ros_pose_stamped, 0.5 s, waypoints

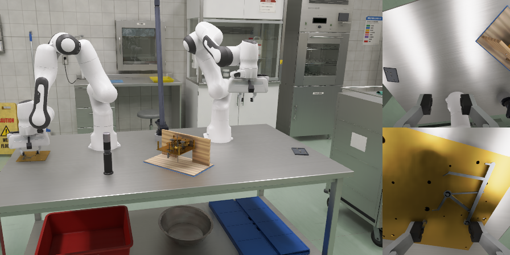R 135 -752 24, 0 -1 -100, 16 -99 1, 61. L 499 341 349, 0 1 -100, -23 -97 -1, 38. Camera 2079 -364 663, -93 25 -26, 25 97 2
right_pose: {position: {x: 0.1354, y: -0.7518, z: 0.0236}, orientation: {x: 0.997, y: 0.080, z: 0.001, w: 0.003}}
right_gripper: {position: 0.0608}
left_pose: {position: {x: 0.4995, y: 0.3406, z: 0.3492}, orientation: {x: -0.993, y: 0.116, z: -0.001, w: 0.003}}
left_gripper: {position: 0.0378}

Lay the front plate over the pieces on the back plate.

right_pose: {position: {x: 0.1986, y: -0.7104, z: 0.1708}, orientation: {x: 0.993, y: 0.116, z: 0.000, w: 0.003}}
right_gripper: {position: 0.0509}
left_pose: {position: {x: 0.4995, y: 0.3407, z: 0.3492}, orientation: {x: -0.993, y: 0.116, z: -0.001, w: 0.003}}
